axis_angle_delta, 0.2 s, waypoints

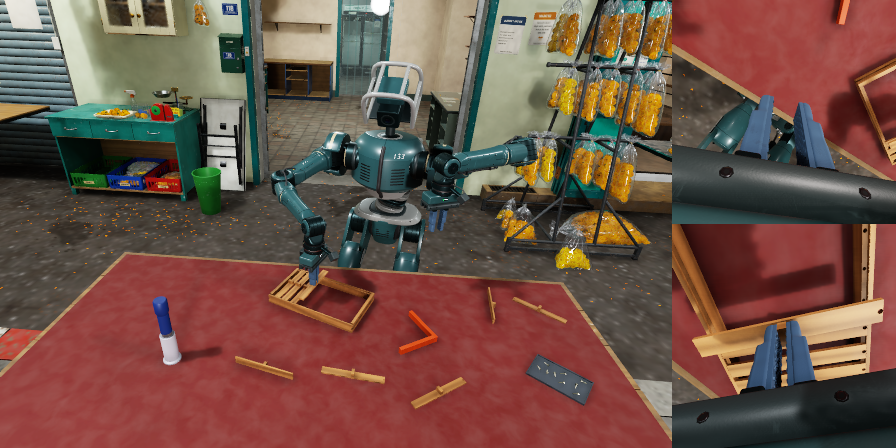R 556 -107 836, -2 0 -100, 99 -12 -2, 7. L 399 249 1036, 0 0 -100, 61 -79 0, 21. Base. Camera 1567 300 1625, -84 -28 -47, -33 94 3

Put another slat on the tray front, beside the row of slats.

right position: 0.0 0.0 -0.3; rotation: 0.54 -0.76 -0.38 0.1; gripper: 0.0
left position: 0.0 0.0 0.0
base: 0.0 0.0 0.0
